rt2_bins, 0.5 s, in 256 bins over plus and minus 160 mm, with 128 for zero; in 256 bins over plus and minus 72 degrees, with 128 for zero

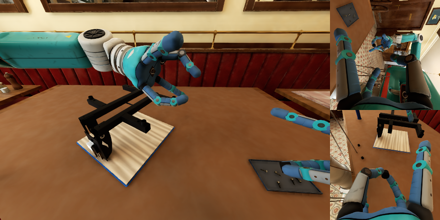R 323 -88 966, 0 84 -54, 77 -35 -54, 13, tips 0 -12 123, 87 0 116, 0 14 123, -84 0 118. L 338 94 1060, 0 -98 -20, 70 -15 70, 36, tips 0 25 123, 92 0 112, 0 -24 123, -96 0 108. Base. Head 28 34. Camera 155 42 1133, 73 39 -56, 47 -88 0

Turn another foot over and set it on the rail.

0 137 174 187 176 135 127 255 128 128 128 128 128 128 128 128 128 128 128 128 128 94 124 111 129 128 183 128 128 128 128 128 128 128 128 128 128 128 128 128 128 128 128 128
